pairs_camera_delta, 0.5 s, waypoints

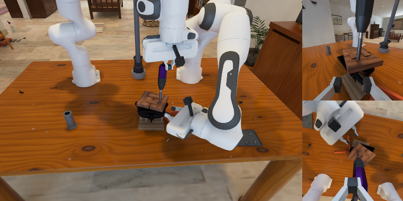R 70 -132 689, -1 78 63, -97 15 -20, 0. L 87 50 773, -81 -38 45, 59 -48 65, 40. Camera 669, 1 -78 -63

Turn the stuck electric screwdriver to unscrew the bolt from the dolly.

R: position x=+0 y=+0 z=+0 | L: position x=+0 y=-4 z=-3 rotation rx=+1.4 ry=+0.7 rz=-0.8
